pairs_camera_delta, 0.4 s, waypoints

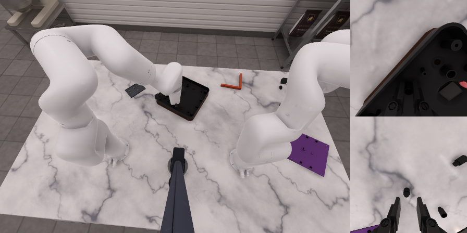R 667 -100 850, 0 44 90, 76 -58 28, 32. L -3 -86 864, 1 44 90, -18 -88 43, 15. Camera 787, 0 -44 -90

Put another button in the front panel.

L: position x=-1 y=-1 z=+3 rotation rx=-0.2 ry=+0.0 rz=+0.1 grip=-15
